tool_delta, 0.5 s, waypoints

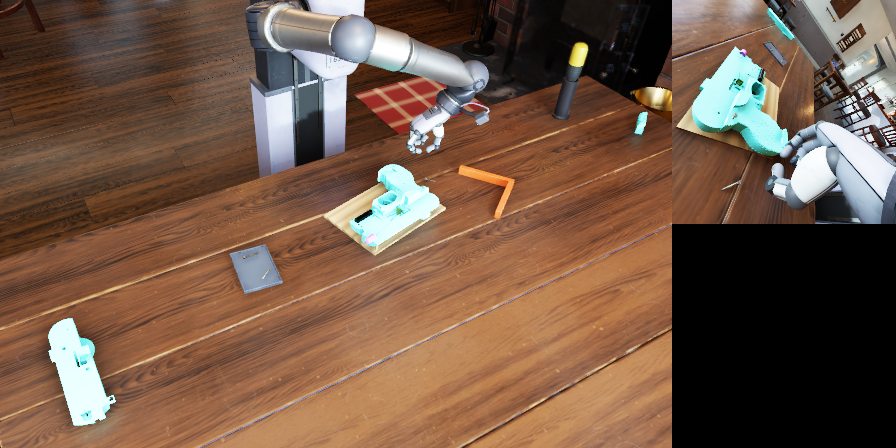R 208 802 1145, 0 100 0, -97 0 -22, 4, tips 15 28 90, 15 51 91, 6 36 62, -8 34 55. Base. Camera 884, 1 67 74, 100 -1 0

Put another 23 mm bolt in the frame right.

R491508500500500430500t500500500i500499500m500500500r500499499 B500500500
